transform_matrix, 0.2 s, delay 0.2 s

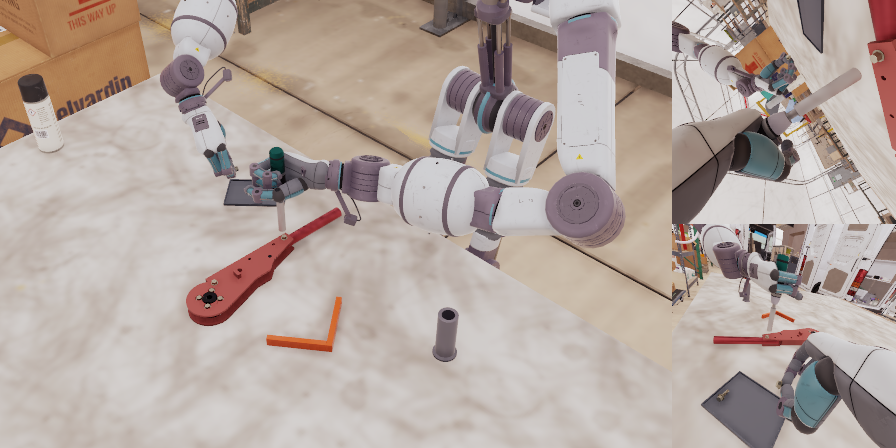R 492 -332 838, -18 24 -95, 60 80 9, 0, tips 24 51 132, 28 68 135, 9 56 79. L 605 -120 977, 97 -23 5, 24 97 -5, 0, tips 47 -77 128, 30 -52 80, 7 -50 80. Base. Camera 1337 900 1970, -52 -54 -66, -70 71 -3
right matrix: -0.780 0.598 -0.183 0.492 0.553 0.797 0.244 -0.332 0.292 0.089 -0.952 0.838; gripper: 0.000; thumb: 0.024 0.051 0.132; index: 0.028 0.068 0.135; middle: 0.009 0.056 0.079
left matrix: 0.037 0.236 0.971 0.605 -0.060 0.971 -0.233 -0.120 -0.997 -0.050 0.050 0.977; gripper: 0.000; thumb: 0.047 -0.077 0.128; index: 0.030 -0.052 0.080; middle: 0.007 -0.050 0.080
base: 0.000 0.000 0.000

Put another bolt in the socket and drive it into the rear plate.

right matrix: -0.573 0.782 -0.246 0.505 0.655 0.617 0.436 -0.313 0.493 0.089 -0.865 0.854; thumb: 0.027 0.067 0.123; index: 0.031 0.051 0.124
left matrix: 0.031 0.235 0.971 0.605 -0.060 0.971 -0.233 -0.120 -0.998 -0.051 0.045 0.977; thumb: 0.046 -0.080 0.126; index: 0.031 -0.059 0.073; middle: 0.008 -0.050 0.079
